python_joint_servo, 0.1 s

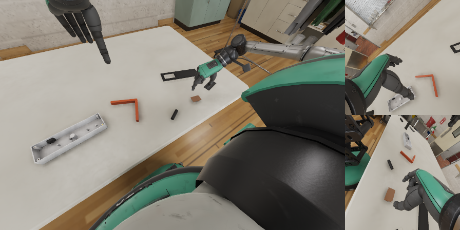R joints 79 99 -91 100 134 -64 -90, 364 -426 97, 2 6 -100, 30 95 7, 45, tips 15 5 124, 15 88 126, 6 43 74, -10 40 66, -22 39 60. L joints 86 5 -58 97 40 -113 67, 491 -74 318, 0 0 -100, -100 0 0, 96, tips 15 12 123, 21 -106 124, 4 -106 125, -13 -107 122, -28 -104 102. Torso joints 232. Base. Head -35 52. Camera 119 -43 507, 39 -35 -85, -57 -82 8
right.servo_j([1.385, 1.734, -1.584, 1.740, 2.332, -1.109, -1.568])
right.gripper.move(0.045)
right.move_thumb(0.015, 0.005, 0.124)
right.move_index(0.015, 0.088, 0.126)
right.move_middle(0.006, 0.043, 0.074)
right.move_ring(-0.010, 0.040, 0.066)
right.move_little(-0.022, 0.039, 0.060)
left.servo_j([1.505, 0.083, -1.011, 1.696, 0.698, -1.970, 1.170])
left.gripper.move(0.096)
left.move_thumb(0.015, 0.012, 0.123)
left.move_index(0.021, -0.106, 0.124)
left.move_middle(0.004, -0.106, 0.125)
left.move_ring(-0.013, -0.107, 0.122)
left.move_little(-0.028, -0.104, 0.102)
torso.move(0.232)
base.move(0.000, 0.000, 0.000)
head.move(-0.611, 0.909)

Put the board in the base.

right.servo_j([1.377, 1.725, -1.594, 1.730, 2.337, -1.097, -1.583])
right.move_middle(0.006, 0.043, 0.075)
right.move_little(-0.021, 0.039, 0.060)
left.servo_j([1.505, 0.083, -1.011, 1.695, 0.698, -1.970, 1.170])
